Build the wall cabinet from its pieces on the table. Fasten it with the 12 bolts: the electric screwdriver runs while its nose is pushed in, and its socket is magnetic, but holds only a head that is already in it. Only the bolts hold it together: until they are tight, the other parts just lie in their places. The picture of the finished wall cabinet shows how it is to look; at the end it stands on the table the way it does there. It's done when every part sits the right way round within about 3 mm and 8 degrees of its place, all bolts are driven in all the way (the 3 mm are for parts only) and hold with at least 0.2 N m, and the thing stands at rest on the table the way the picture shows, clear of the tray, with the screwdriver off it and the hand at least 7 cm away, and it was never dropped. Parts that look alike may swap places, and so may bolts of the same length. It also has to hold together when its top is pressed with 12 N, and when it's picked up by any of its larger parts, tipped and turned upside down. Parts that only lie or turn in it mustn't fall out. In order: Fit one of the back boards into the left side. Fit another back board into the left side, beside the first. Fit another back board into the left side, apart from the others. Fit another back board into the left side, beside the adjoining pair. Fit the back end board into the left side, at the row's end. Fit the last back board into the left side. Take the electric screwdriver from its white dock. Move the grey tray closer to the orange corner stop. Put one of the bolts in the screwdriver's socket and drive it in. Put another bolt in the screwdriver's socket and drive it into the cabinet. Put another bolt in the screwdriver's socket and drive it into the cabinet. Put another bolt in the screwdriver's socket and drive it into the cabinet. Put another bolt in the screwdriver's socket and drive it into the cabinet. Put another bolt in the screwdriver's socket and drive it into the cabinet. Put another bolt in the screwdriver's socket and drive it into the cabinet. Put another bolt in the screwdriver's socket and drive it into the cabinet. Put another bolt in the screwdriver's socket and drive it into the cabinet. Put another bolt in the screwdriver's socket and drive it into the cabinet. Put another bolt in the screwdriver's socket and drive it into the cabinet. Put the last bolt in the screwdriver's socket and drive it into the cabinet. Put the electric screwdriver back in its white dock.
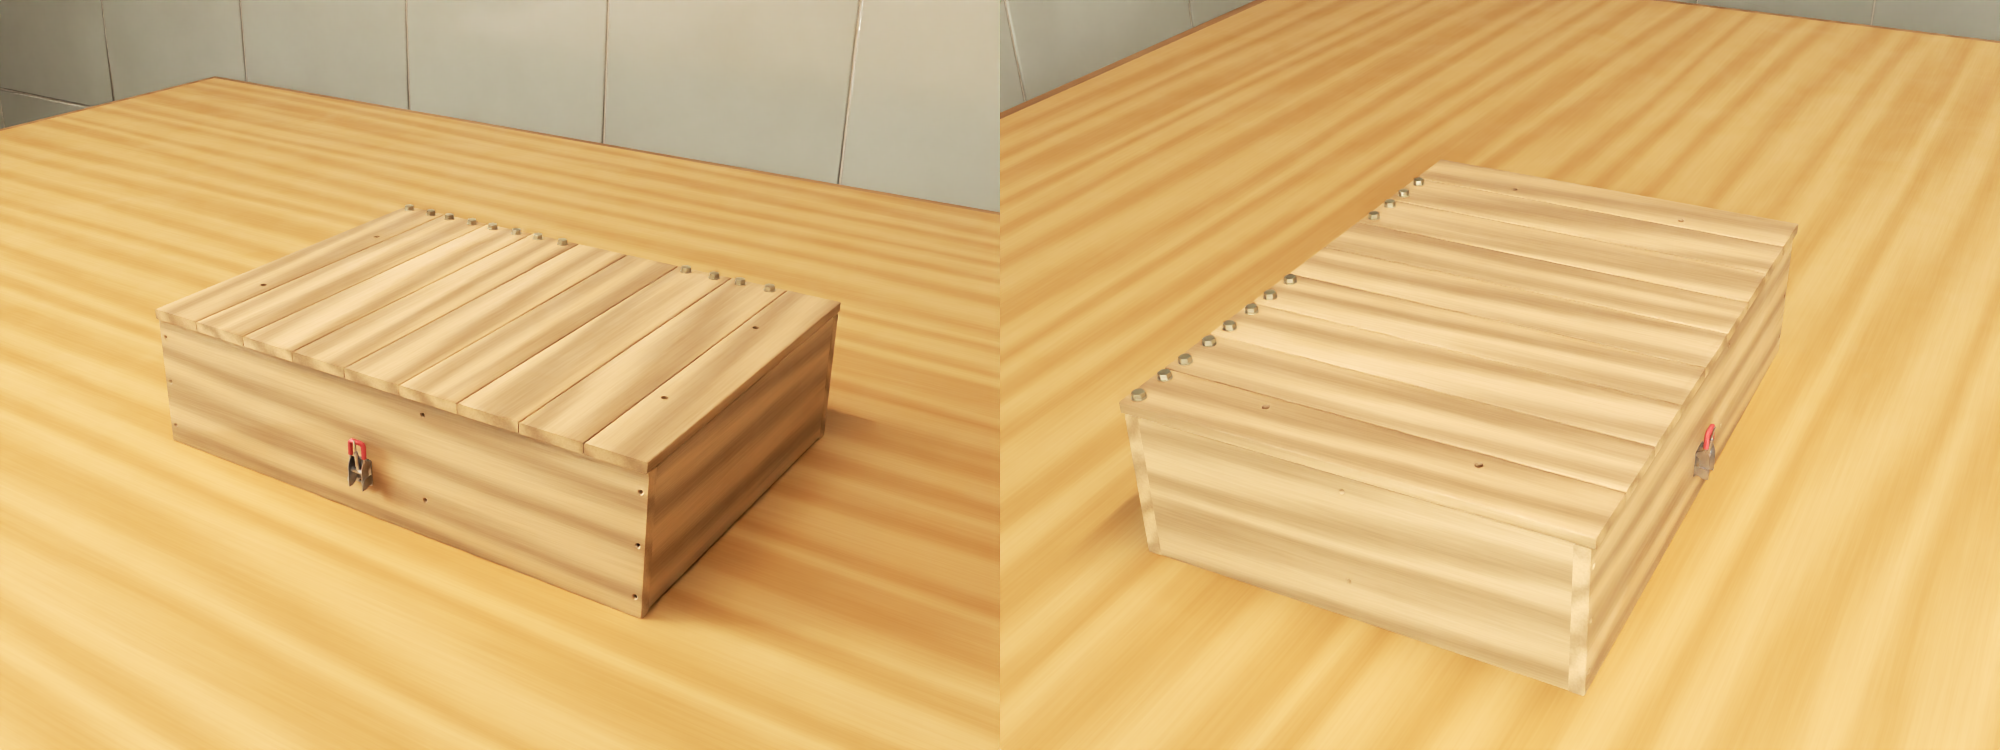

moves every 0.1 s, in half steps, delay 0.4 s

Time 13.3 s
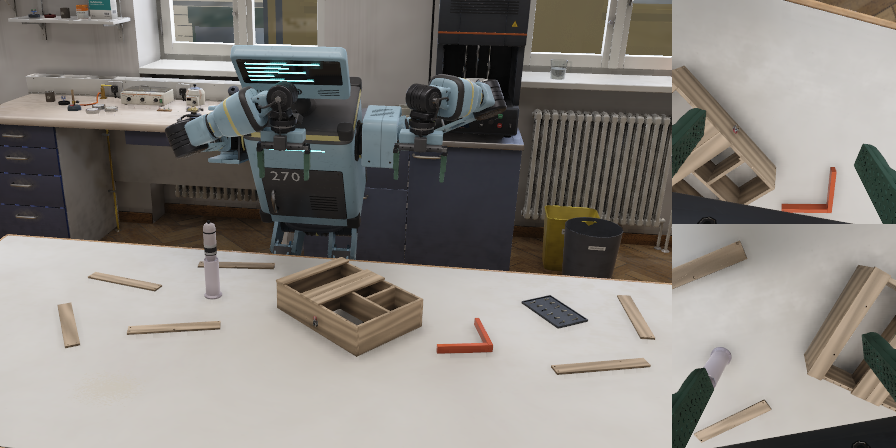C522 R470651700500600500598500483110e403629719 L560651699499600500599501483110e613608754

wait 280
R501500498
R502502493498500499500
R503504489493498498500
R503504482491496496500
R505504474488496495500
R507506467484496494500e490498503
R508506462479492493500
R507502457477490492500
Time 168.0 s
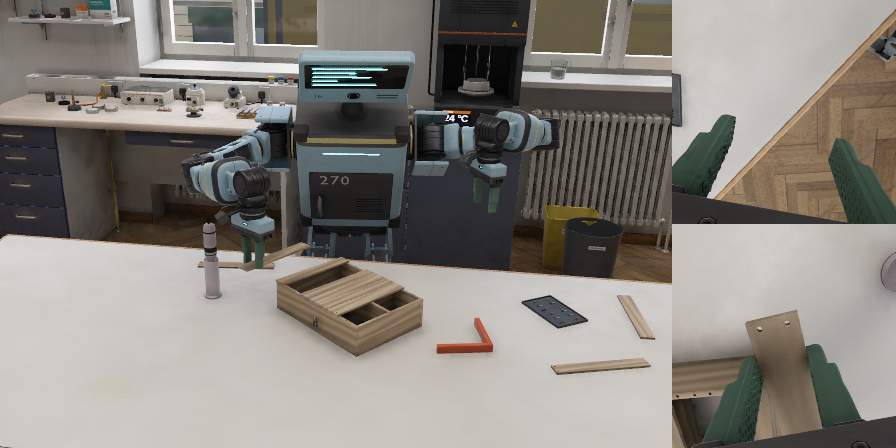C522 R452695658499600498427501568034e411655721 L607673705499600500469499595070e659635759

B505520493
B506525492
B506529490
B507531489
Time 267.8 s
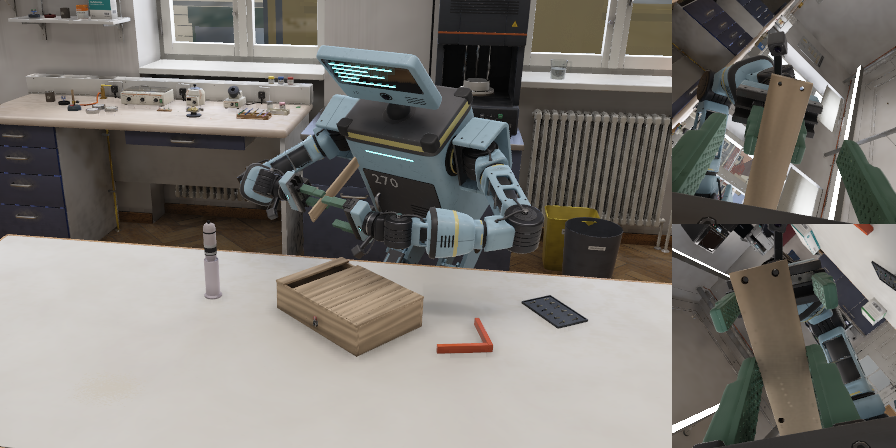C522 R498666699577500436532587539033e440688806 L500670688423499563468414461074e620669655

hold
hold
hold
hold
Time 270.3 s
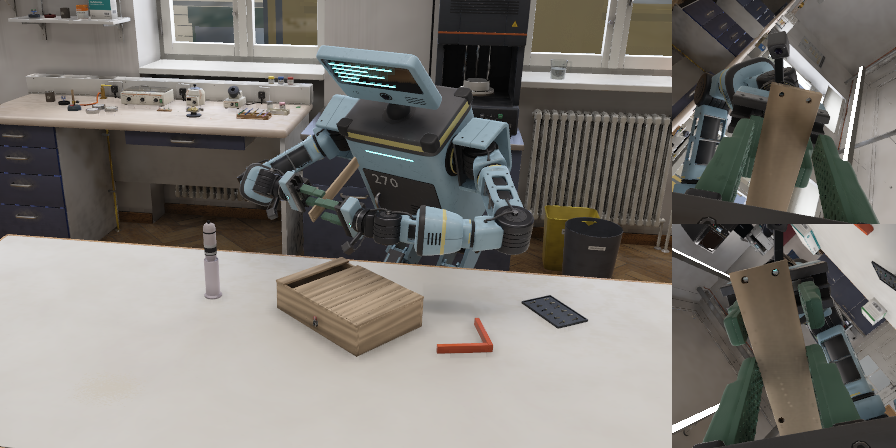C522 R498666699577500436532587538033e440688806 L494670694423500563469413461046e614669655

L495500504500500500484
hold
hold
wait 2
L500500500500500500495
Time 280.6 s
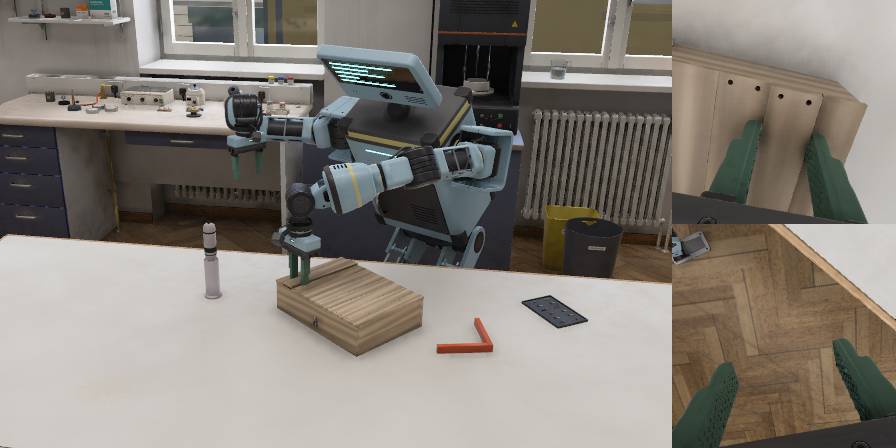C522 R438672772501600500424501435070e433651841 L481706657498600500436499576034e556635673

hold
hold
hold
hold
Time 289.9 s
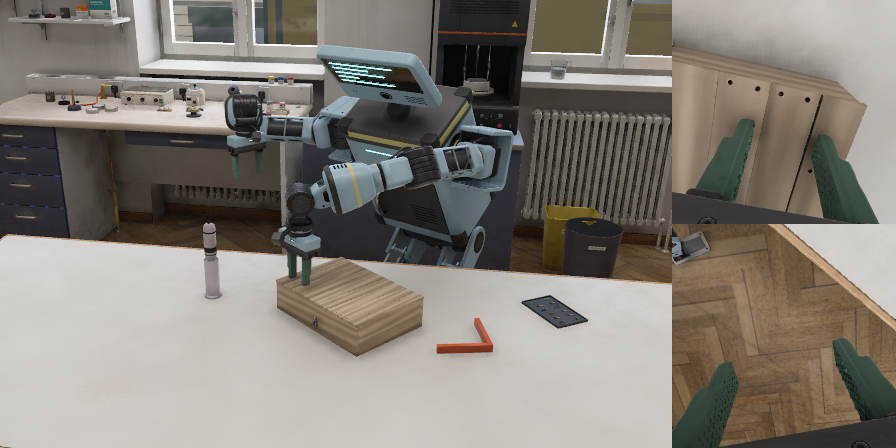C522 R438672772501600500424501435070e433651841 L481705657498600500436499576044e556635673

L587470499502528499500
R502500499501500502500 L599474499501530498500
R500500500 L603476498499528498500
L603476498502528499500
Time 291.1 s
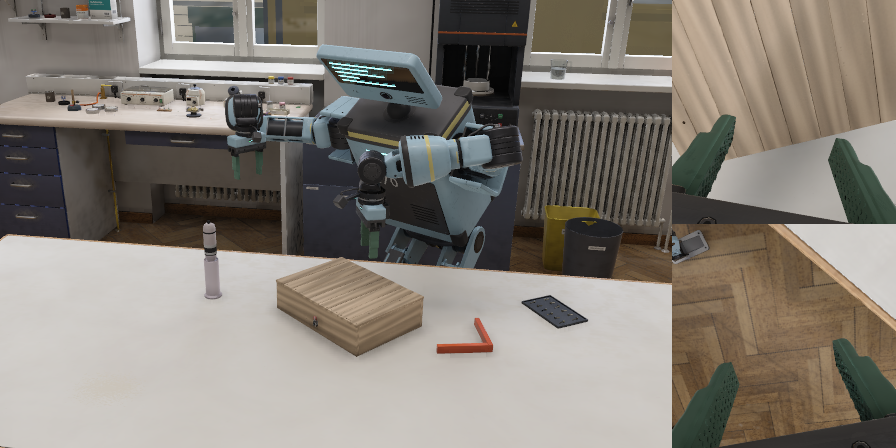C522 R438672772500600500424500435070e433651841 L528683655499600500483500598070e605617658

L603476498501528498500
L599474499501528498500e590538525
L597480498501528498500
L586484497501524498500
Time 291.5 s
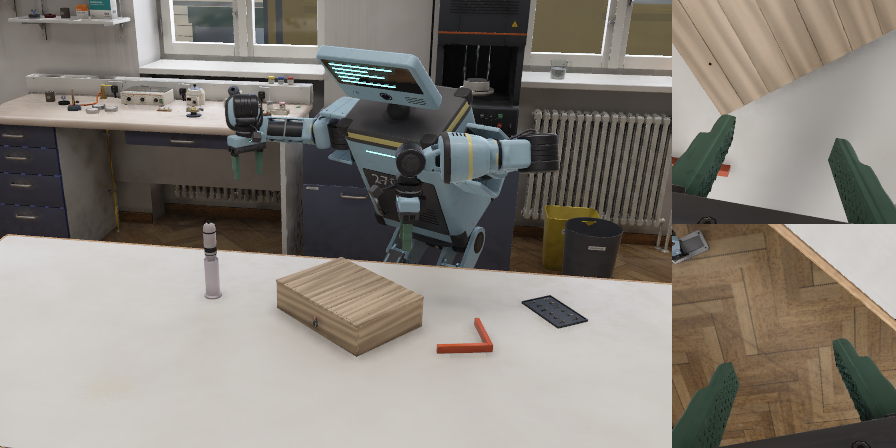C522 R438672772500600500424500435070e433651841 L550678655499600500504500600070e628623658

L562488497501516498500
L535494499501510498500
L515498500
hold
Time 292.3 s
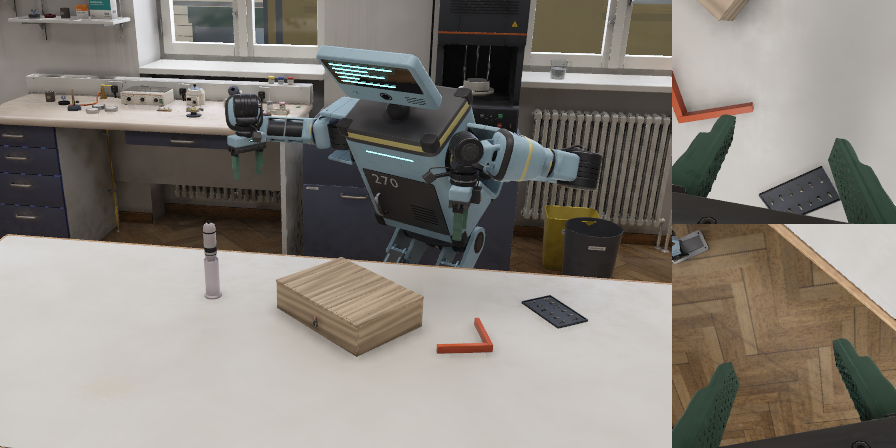C522 R438672772500600500424500435070e433651841 L581672654500600501534499594070e655634667

B501509514
B502517526
B502525537
B502530544
B502531546
B502530544
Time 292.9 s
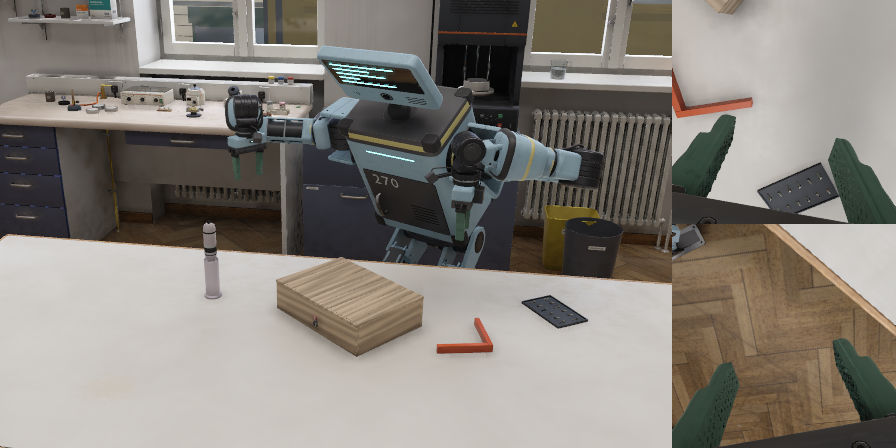C522 R439673769500600500425500434070e433651838 L584671654501600501532499595070e658634667

B502526540
B502520531
B501513520
hold
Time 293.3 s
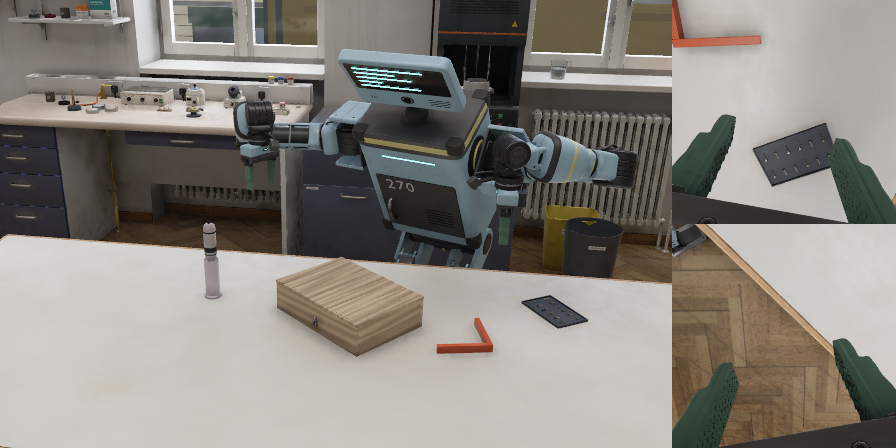C522 R452672744500600501434501425070e437651812 L610672647500600501520499598070e681634670

hold
hold
hold
hold
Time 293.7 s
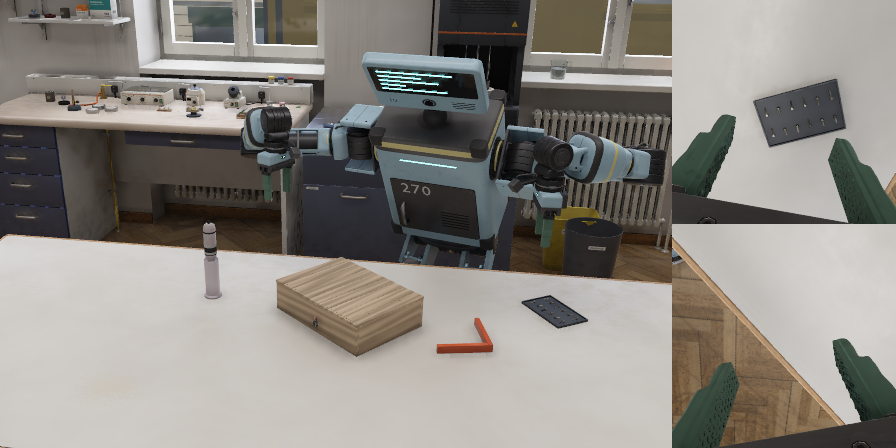C522 R464672726500600501441501419070e442651792 L631672645500600501510499599070e699634675

hold
hold
hold
hold
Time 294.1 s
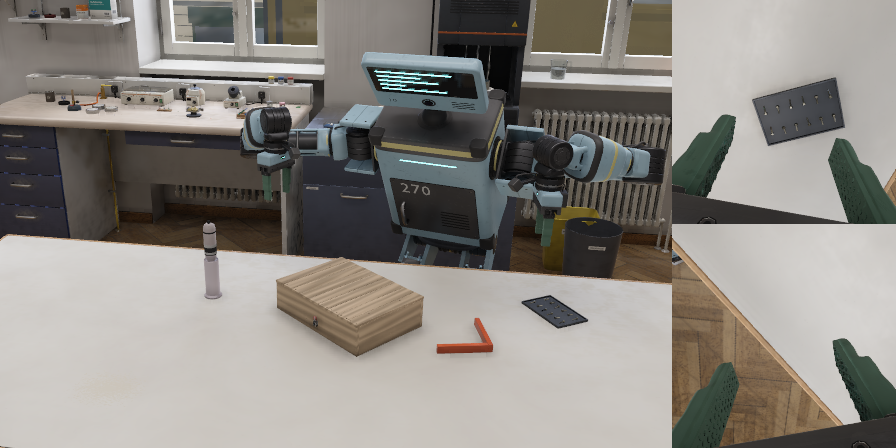C522 R463672727500600501441500419070e442651792 L630672646500600501510499599070e699634675

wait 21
R493498491500506500500
R484498480500516500505
R466494460500532500500e498490471
R448488440500550500500e498478457
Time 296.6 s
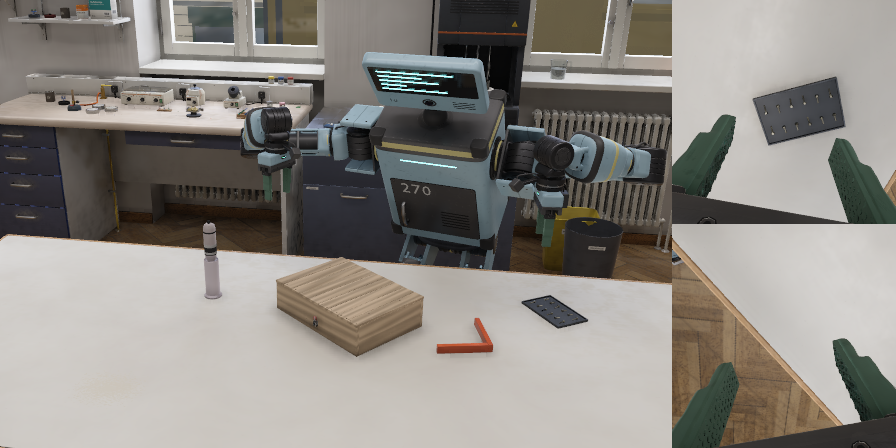C522 R464672726500600501441500419070e442651792 L631672645500600501510499599070e699634675

R434482427500562500500e501476444
R427480423501566502500
R426482419499570502500e508470433
R426488415498570501500e512456432 Le500502500
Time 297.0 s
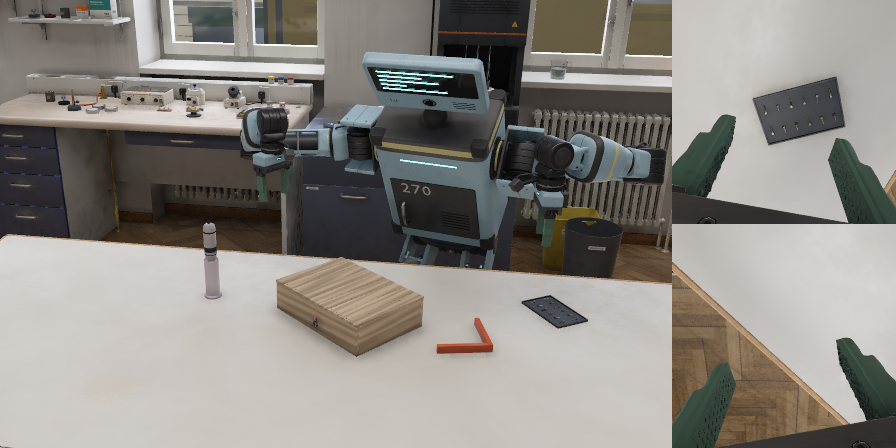C522 R460672722500600501431501427075e442650789 L631672646500600501510499599070e699634675

R427486417499568502500e516446431
R431488422501564502500e523450427
R435482425499562502500e531450423 Le500502500
R438492434499564502500
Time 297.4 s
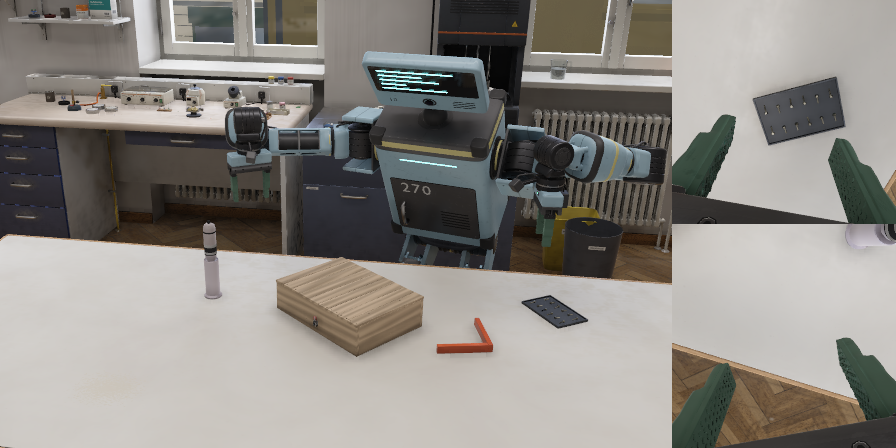C522 R445668706501600501405501468075e443645775 L631672645500600501510499599070e699633675

R450500447499560502500
R470506467499546502500
R486520487499532502500
R495518495
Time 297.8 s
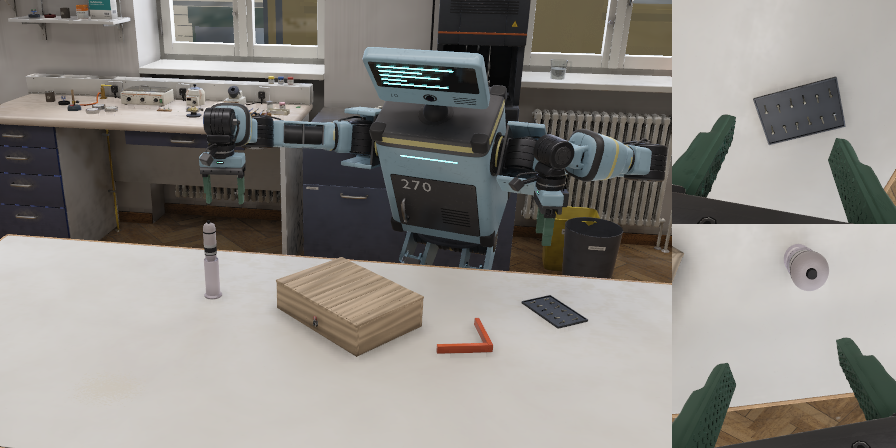C522 R430665689502600501401501516075e448634759 L630672645500600501510499599070e699632675

R498510499
R502504499500500500500
hold
hold
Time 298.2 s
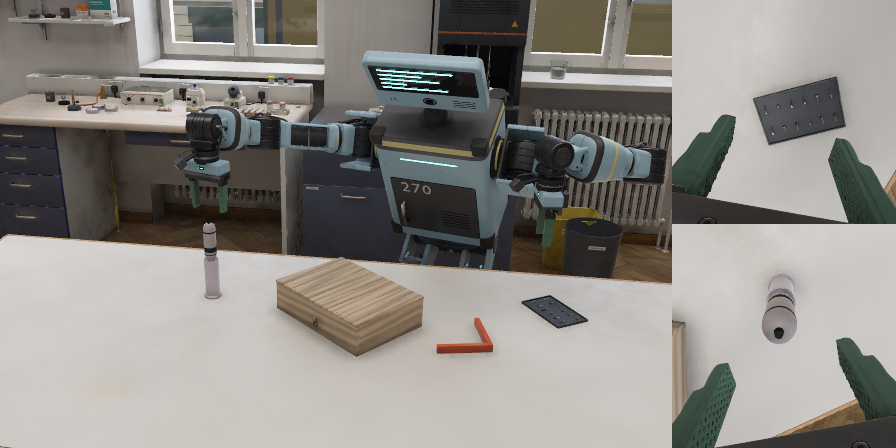C522 R422667681501600501413501549075e453633748 L631672645500600501510499599070e699634675

hold
hold
hold
hold
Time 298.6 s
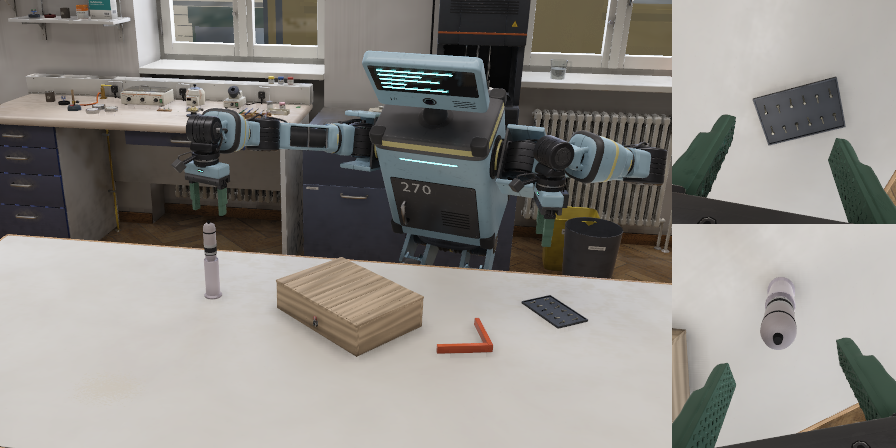C522 R422668681501600500414500551075e452634749 L631672645500600501510499599070e699634675

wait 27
R499504498
R498512494
R497526490500500500481
R497538488
R495546491
R497548497
R499546498
R500546500
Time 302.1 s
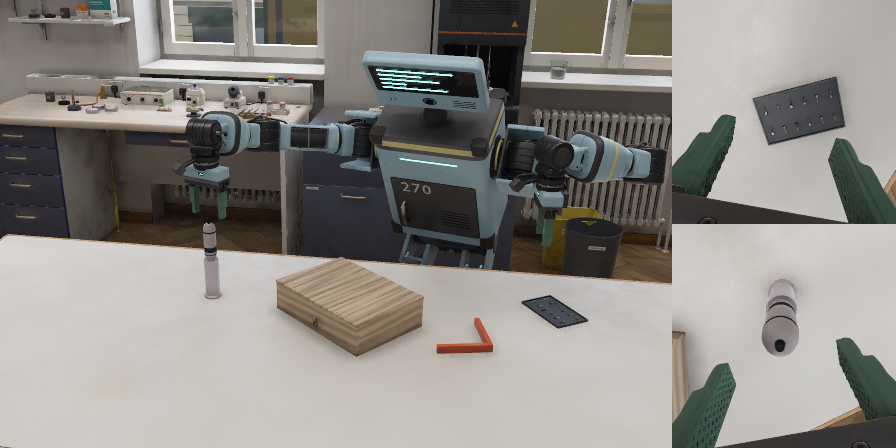C522 R422671680501600500414500551073e453635748 L631672646500600501510499599070e699634675

R500546500
R501544502
R501536502
R500526500
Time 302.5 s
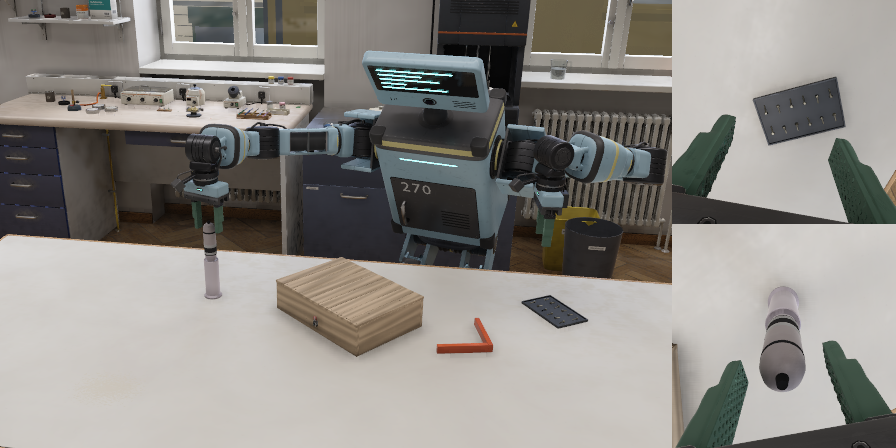C522 R421681679501600500414500551056e452640748 L631672646500600501510499599070e699634675

R502516499
hold
R500500500
R499498498500500500460
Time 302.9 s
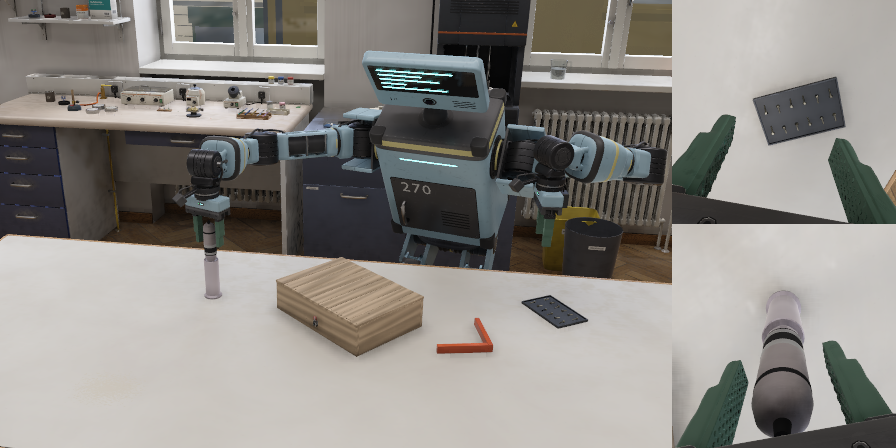C522 R422690679501600500414500551056e451644749 L631672645500600501510499599070e699634675

R499500498500500500460
R500500500500500500460
R501500502500500500466
hold
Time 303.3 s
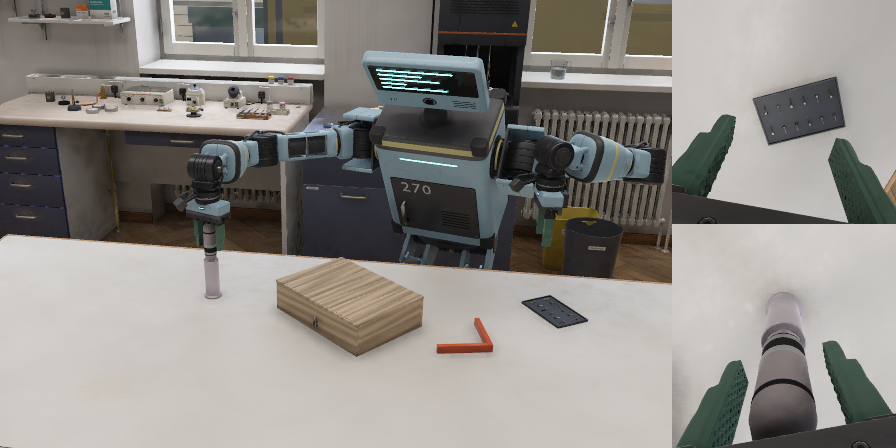C522 R422692679501600500414500551056e451645750 L631672645500600501510499599070e699634675

hold
hold
hold
hold
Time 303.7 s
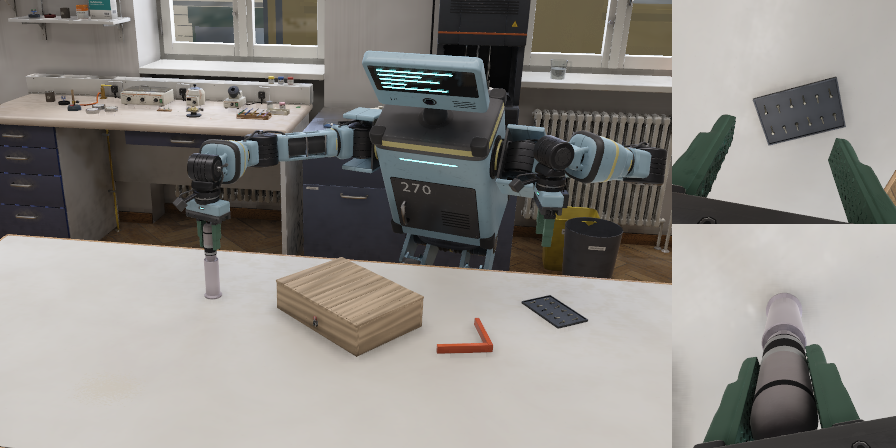C522 R422692679500600500414500551033e451645750 L631672645500600501510499599070e699634675

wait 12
L505508503500508500500
L512520507500518500540
L527540513500536500500
L539562522500558500500
L549578528500572500500
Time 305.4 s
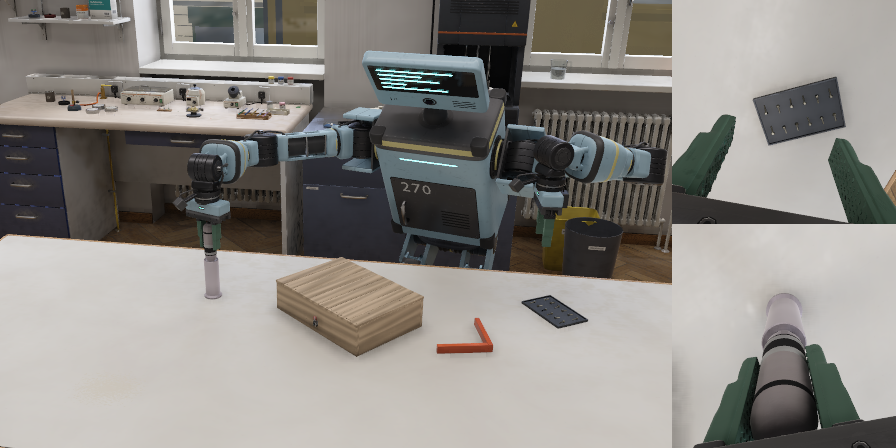C522 R422692679500600500414500551033e451645750 L631672645500600501511499599070e699634675

L554584529500576500500
L551580527500578500500
L542570524500578500500e528540550
Re500496500 L527558515500564500500
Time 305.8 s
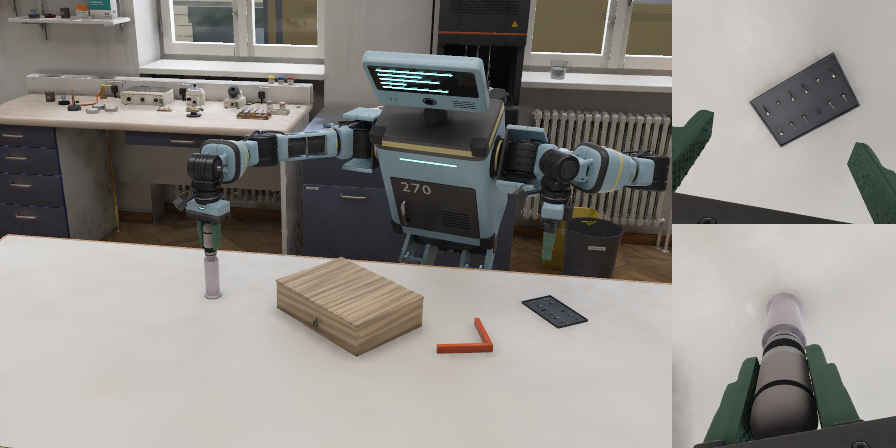C522 R422692679500600500414501551033e451645750 L637683649501600501543499590107e704639680

L512544507500546500500
L502528501500526500500
L501516502500510500500
L500506500500502500500
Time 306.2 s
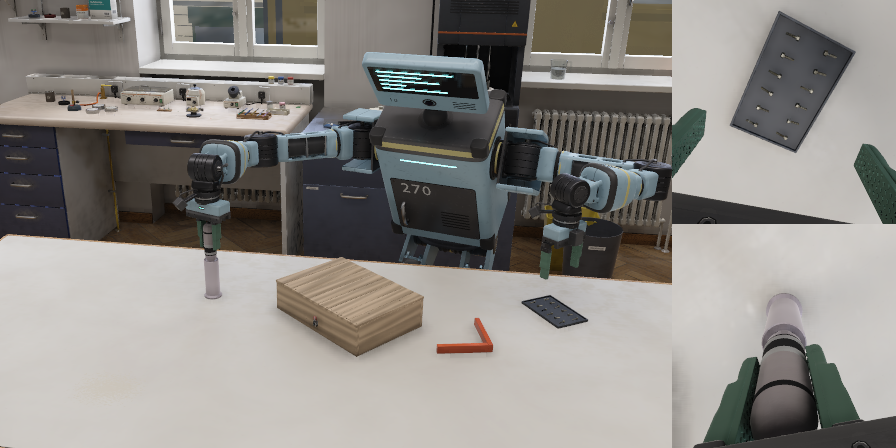C522 R422692679500600500414500551033e451645750 L647699654501600501585499553110e713649692

L500502500
hold
hold
hold
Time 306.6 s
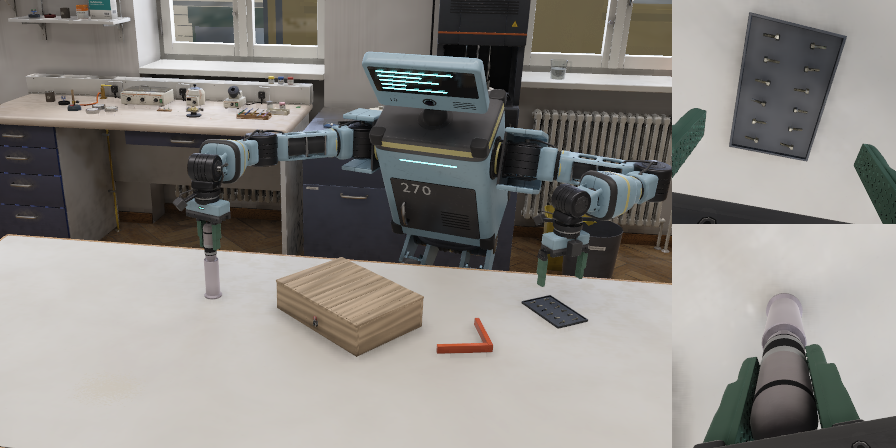C522 R422692679500600500414501551033e451644750 L648705655500600500593500538110e714650694

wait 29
L500504500
L498512501
L498526501e499508498
L497544503
L497558505
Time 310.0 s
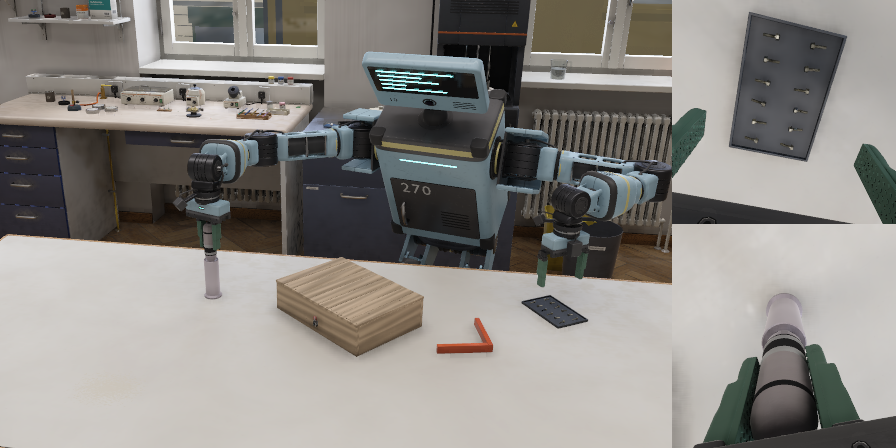C522 R422692679500600500414500551033e451644750 L648705655500600500593499538110e714650694

L497560503
L499554502
L499544502
L500534500
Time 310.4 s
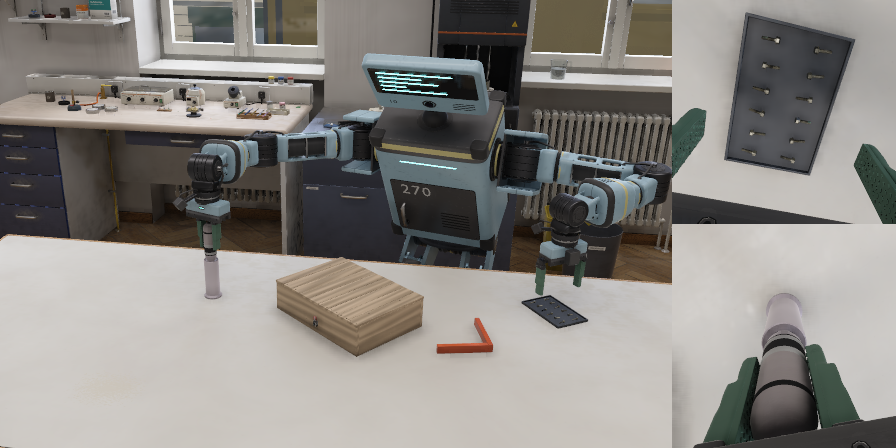C522 R422692679500600500414500551033e450645750 L647712655501600500593499538110e714651694

L500522500
L500512500
L500506500
hold
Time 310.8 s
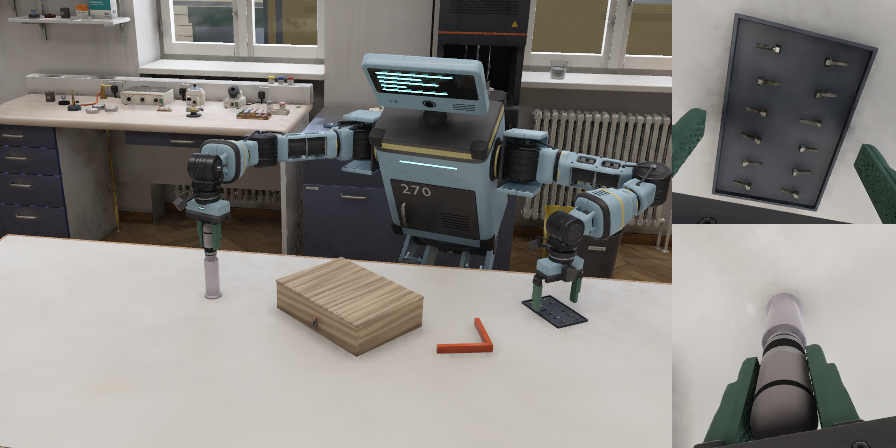C522 R422692679500600500414500551033e451645750 L647723656501600501593499538110e713651692

hold
hold
hold
L500502500
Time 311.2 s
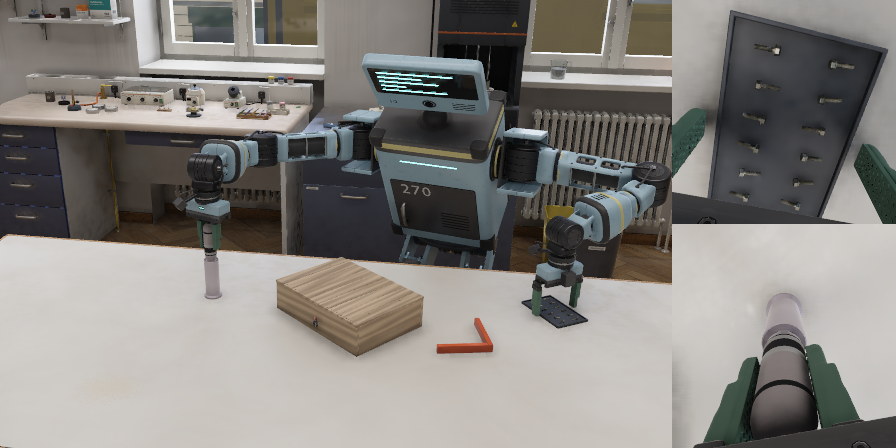C522 R422692679500600500414500551033e451645750 L647726655501600500593499538110e712651691

L498506501
L498508501
L500508500
L501506502
R500500500500500500500 L500500500
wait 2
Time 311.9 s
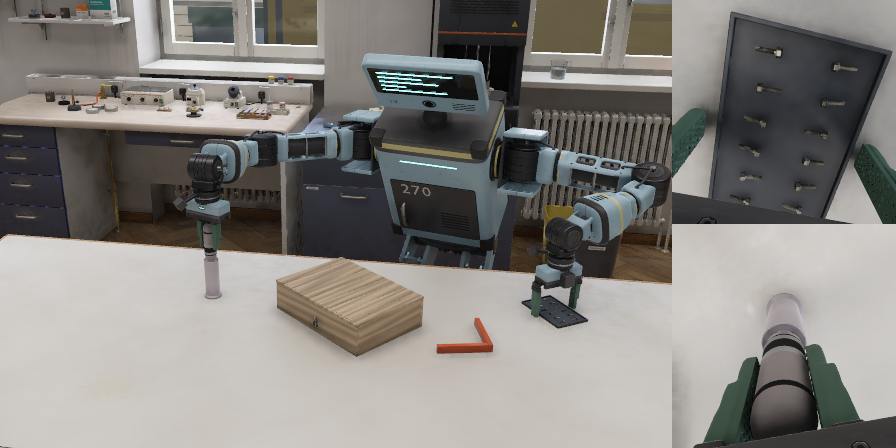C522 R422692679500600500414500551033e451645750 L647727655501600500593499538110e712651690

hold
hold
hold
hold
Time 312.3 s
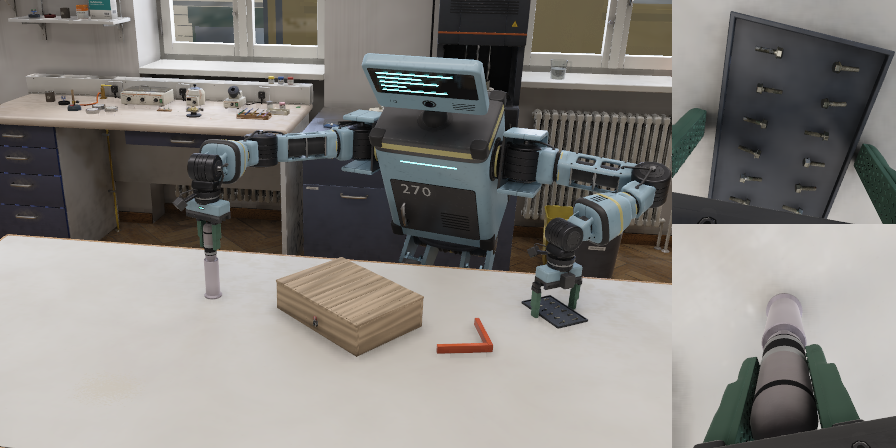C522 R422692679500600500414500551033e451645750 L647727655500600500593500538110e712651690

hold
L500498500500500500480
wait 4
L499500498500500500492
hold
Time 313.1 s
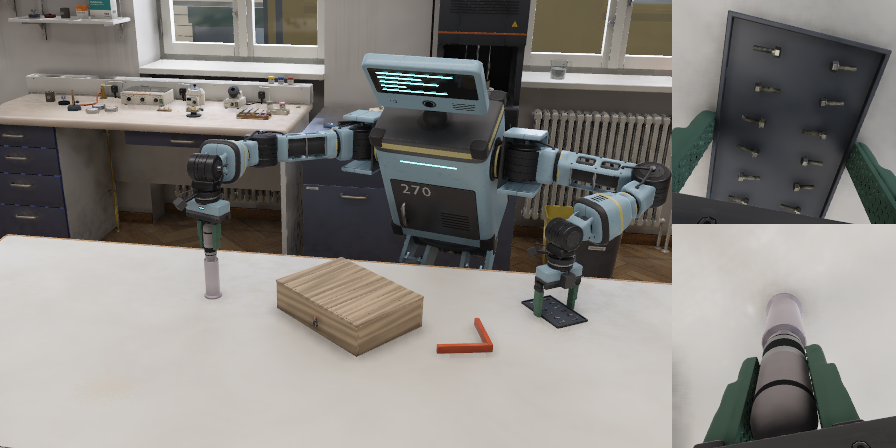C522 R422692679500600500414500551033e451645750 L647727655501600500593499538096e712651690

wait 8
R500494500 L499494498
R500484500 L500486500
R502462499 L498468501
R504436501 L496446501498496501500
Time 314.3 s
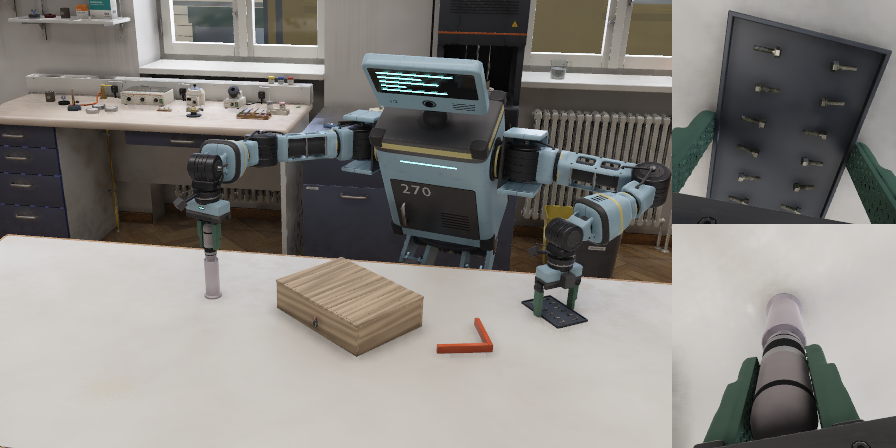C522 R422692679500600500414500551033e451645750 L647727655501600501593499538096e712651690

R502418501 L485432500498488501500
R499412502 L465444499500482500500
R498412501 L438460501500478500500
R498412499 L420476504500476500500
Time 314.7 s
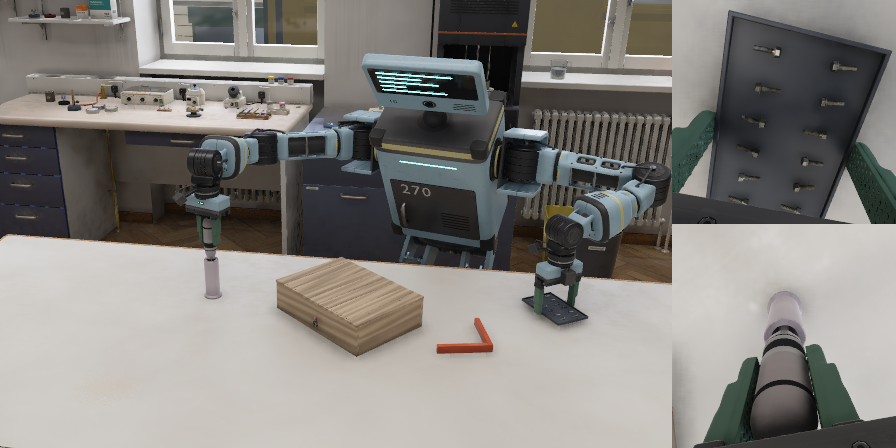C522 R422687679500600500414500551033e451644749 L647723655501600501592499538096e712651691

R506418498 L410482504501476502500
R524430496 L405484502501478502500e429476418
R547448489 L403482502500476500500
R572468484e500484508 L403480502498476501500
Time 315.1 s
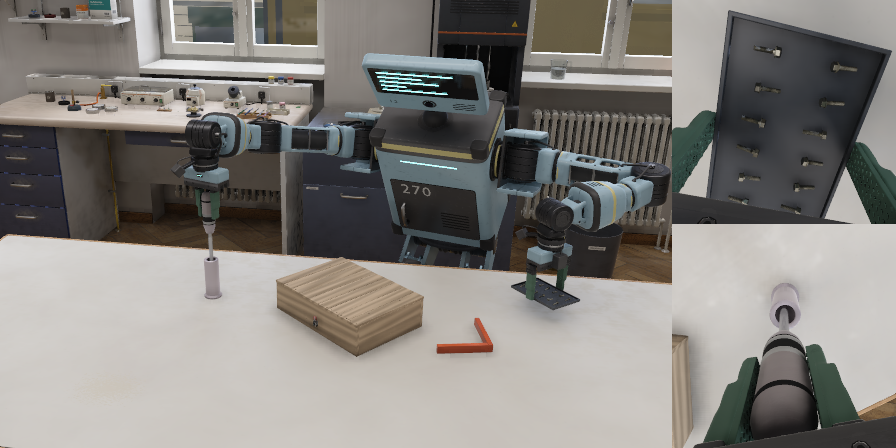C522 R422668679501600500414501551033e453635746 L637713655501600500586499551096e709649686

R594484480e496482516 L404482504499476502500
R607492483e500478515 L405480503500476500500
R611496482e506474507 L405480503500476500500
R614498483 L405478503500476500500
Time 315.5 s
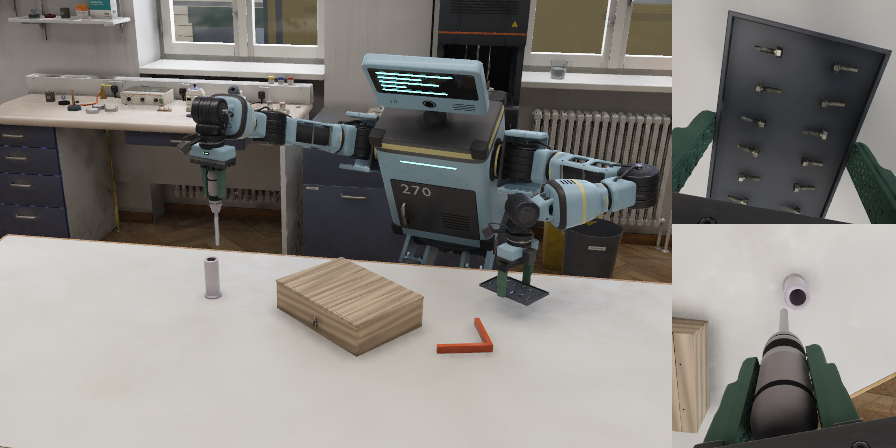C522 R429655677500600500414500551033e457627743 L617711656501600501575499566096e694645668

R614492479 L404476504499476502500
R610496476e524488473 L412482504498478501500
R609494474 L426484502500482500500e425488484
R612494477e532486466 L449486502501486502500
